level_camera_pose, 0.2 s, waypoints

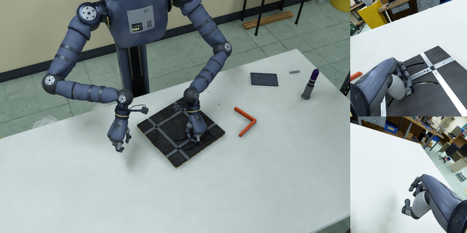R -217 1247 874, 10 99 -5, -39 -1 -92, 13, tips 17 27 106, 17 67 108, 6 44 75, -10 40 66, -21 39 59. L 76 1350 985, -28 95 -14, -62 -6 78, 1, tips 19 -35 106, 19 -58 107, 7 -45 63, -10 -43 56, -21 -42 51. Base. Camera 1369, 0 77 64, 100 0 0
R446812469510599495461499408013t500500500i500500500m500500500r500500500l500500500 L519838496472595486438494578001t500500500i500500500m500500500r500500500l500500500 B500500500

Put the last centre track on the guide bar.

R446812468510599495461499408013l500500499 L519838496473595485438494578000t501494497i501505498m500500501
